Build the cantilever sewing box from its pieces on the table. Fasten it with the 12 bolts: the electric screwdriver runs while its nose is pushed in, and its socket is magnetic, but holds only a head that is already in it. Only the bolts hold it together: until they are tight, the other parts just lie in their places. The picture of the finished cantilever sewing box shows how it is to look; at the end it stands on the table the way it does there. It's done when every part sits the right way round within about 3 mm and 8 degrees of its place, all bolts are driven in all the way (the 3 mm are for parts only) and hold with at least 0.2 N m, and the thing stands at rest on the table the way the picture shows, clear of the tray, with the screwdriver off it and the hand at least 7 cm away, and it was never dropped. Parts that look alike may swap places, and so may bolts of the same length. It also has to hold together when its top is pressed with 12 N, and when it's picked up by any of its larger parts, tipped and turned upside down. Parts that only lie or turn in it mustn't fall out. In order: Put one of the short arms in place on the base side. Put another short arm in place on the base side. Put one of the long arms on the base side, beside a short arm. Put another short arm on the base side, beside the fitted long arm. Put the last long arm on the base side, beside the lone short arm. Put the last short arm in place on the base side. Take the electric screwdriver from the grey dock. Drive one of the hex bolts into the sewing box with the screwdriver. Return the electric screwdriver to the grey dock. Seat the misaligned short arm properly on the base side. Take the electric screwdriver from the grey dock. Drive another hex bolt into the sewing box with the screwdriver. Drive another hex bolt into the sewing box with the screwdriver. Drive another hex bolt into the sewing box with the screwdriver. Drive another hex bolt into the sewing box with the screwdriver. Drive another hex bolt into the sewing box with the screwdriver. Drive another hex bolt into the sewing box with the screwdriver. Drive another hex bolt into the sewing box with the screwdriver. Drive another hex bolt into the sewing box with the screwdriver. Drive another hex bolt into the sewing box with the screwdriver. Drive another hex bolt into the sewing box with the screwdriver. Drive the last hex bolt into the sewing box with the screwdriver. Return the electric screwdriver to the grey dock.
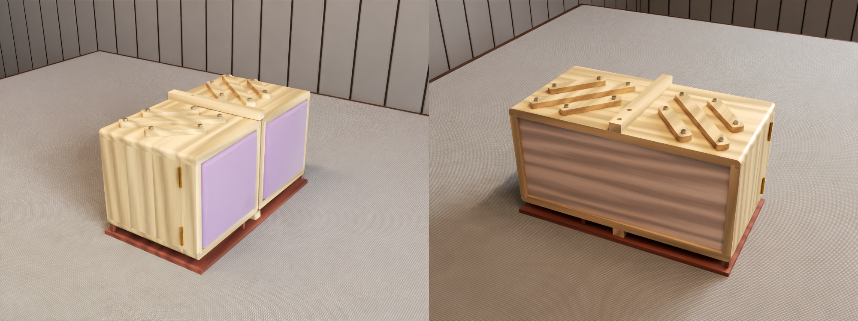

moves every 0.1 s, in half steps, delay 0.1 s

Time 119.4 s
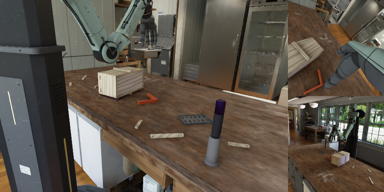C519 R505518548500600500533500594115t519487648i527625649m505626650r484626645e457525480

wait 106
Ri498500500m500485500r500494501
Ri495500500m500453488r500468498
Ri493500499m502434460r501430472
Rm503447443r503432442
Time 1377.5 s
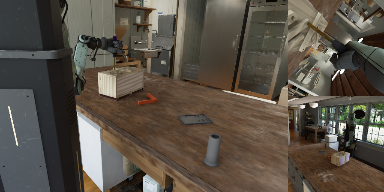C519 R471528568599507488512503599000t544576623i527549578m507548578r487545571e416565473

hold
Rm501508495
hold
hold
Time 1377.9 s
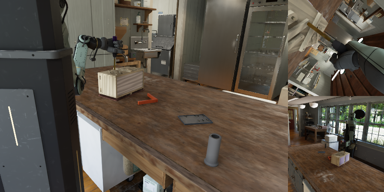C519 R471528568599507488512503599000t544576623i527549578m507548578r487545571e416565473

Rm500508494
hold
hold
hold
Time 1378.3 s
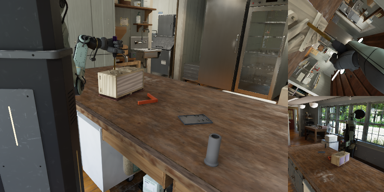C519 R471528568599507488512503599000t544576623i527549578m507548578r487545571e416565473

hold
hold
hold
hold
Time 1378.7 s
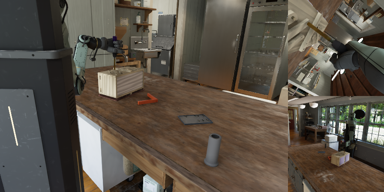C519 R471528568599507488512503599000t544576623i527549578m507548578r487545571e416565473

hold
hold
R501504503
R501498503
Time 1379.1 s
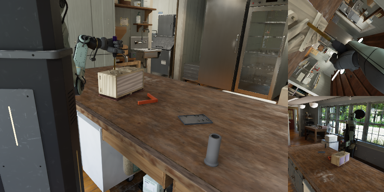C519 R471528568599507488512503599000t544576623i527549578m507548578r487545571e416565473

R499490502
R496480502
R493474503m499508494
R496482500
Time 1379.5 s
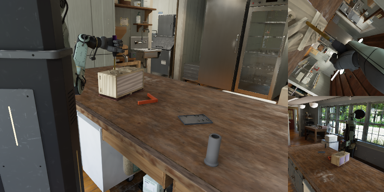C519 R471526569599505488512504599000t544576623i527549578m507548578r487545571e415564474

R497494498
hold
hold
Rm500508494
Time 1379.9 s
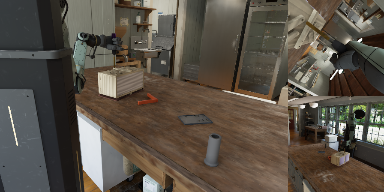C519 R470523569599504488512504599000t544576623i527549578m507548578r487545571e415564475

hold
hold
hold
hold
hold
hold
hold
hold
hold
hold
hold
hold
hold
hold
Rm501508494
hold
hold
hold
hold
hold
Rm499508494
hold
hold
Ri500507492
hold
hold
Rm500508495
hold
hold
Rr499504496
hold
Ri501507492
Rm500508494
hold
hold
Rr500504496
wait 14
Ri501507492
hold
hold
hold
hold
hold
hold
R500502500
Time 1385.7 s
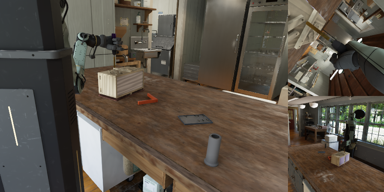C519 R470523569599504487512504599000t544576623i527549578m507548578r487545571e415564475

R501504498
R501506498
R500506500
R501506498
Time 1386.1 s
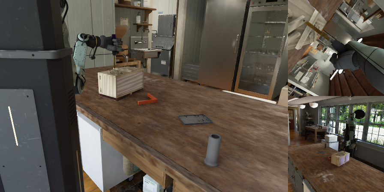C519 R470525569599504487512504599000t544576623i527549578m507548578r487545571e415564475

R501506498
R503506499
R503506499
R503506499
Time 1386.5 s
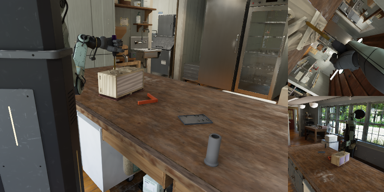C519 R471526569599504488512504599000t544576623i527549578m507548578r487545571e415564474

R503508499r500505497
R502508501
R500508500
R500508500
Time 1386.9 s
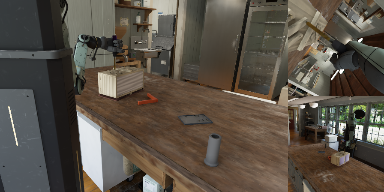C519 R471527569599505488512504599000t544576623i527549578m507548578r487545571e415564474

Rr500504496
R502510501
R502512501
R502512501
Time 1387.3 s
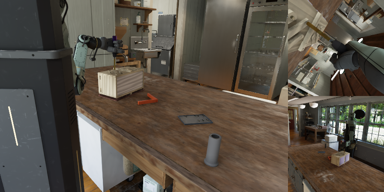C519 R471528569599506488512504599000t544576623i527549578m507548578r487545571e415565473

Rr500504495
R501504503
R499500502
R499500502
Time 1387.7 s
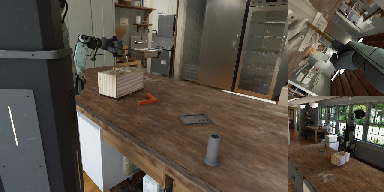C519 R471528569599506488512504599000t544576623i527549578m507548578r487545571e416565473

R499502502
R500508500
R503512499m501508494
R503512499
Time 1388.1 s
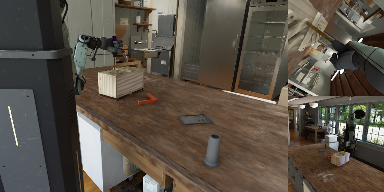C519 R471528569599506488512504599000t544576623i527549578m507548578r487545571e415565473

hold
R501504503
R500500504
R498500503m500508494
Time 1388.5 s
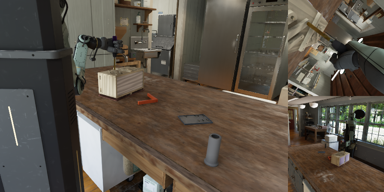C519 R471528569599506488512504599000t544576623i527549578m508548578r487545571e416565473

R499502502r499504495
R502508501
R503512502
R503512502m499508494
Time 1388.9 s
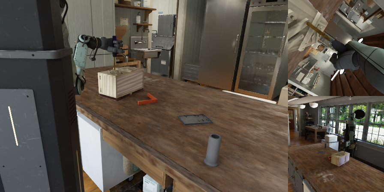C519 R471528569599506488512504599000t544576623i527549578m507548578r486545571e415565473

hold
R502504501
R499500502
R499500502
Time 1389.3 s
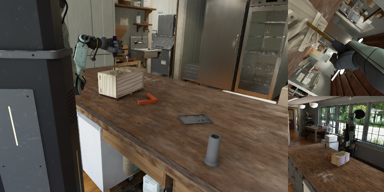C519 R471528569599507488512504599000t544576623i527549578m507548577r486545571e416565473

Rr500504496
R500508500
R503512499i501507493
R503512499
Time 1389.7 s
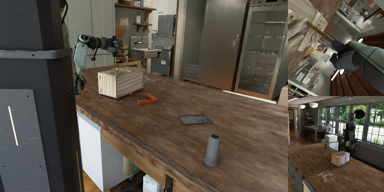C519 R471528569599506488512504599000t544576624i527549578m507548578r487545571e415565473

Rm501508494
R501506503
R498500503
R498500503
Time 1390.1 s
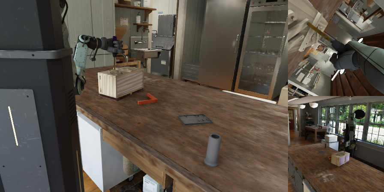C519 R471528569599506488512504599000t544576623i527549578m507548578r487545571e416565473

hold
R502508501m500508494
R504512500
R503512502
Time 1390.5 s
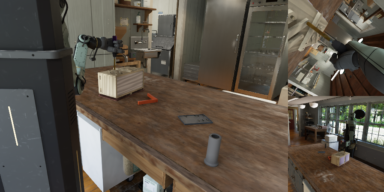C519 R471528569599506488512504599000t544576623i527549578m507548578r487545571e415565473

Ri501507492r500504495
hold
R502508501
hold
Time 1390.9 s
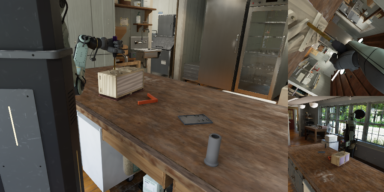C519 R472528569599507488512504599000t544576623i527549578m507548578r487545571e416565473

Rm499508494
hold
hold
hold
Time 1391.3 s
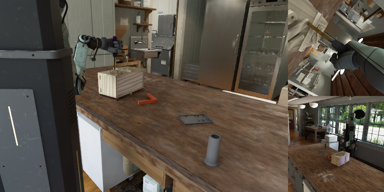C519 R472528569599507488512504599000t544576623i527549578m507548578r487545571e416565473

hold
Rm500508494
R501506503
R501502503
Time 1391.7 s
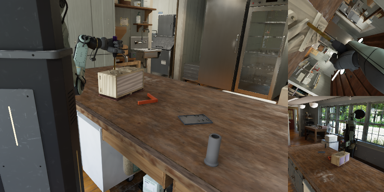C519 R472528569599507488512504599000t544576623i527549578m507548578r487545571e416565473

R501496503
R499488502
R496484502
R494476501m500508494
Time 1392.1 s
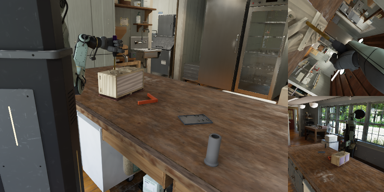C519 R471526569599505488512505599000t544576623i527549578m507548578r487545571e416564474

R496480500
Ri500507492
hold
hold
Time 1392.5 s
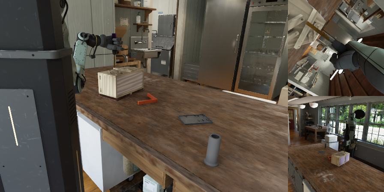C519 R471523569599504488512504599000t544576623i527549578m507548577r487545571e415563475

hold
hold
hold
Rm501508494
Ri501507492
hold
R498498499m500508494
hold
Rr499504495
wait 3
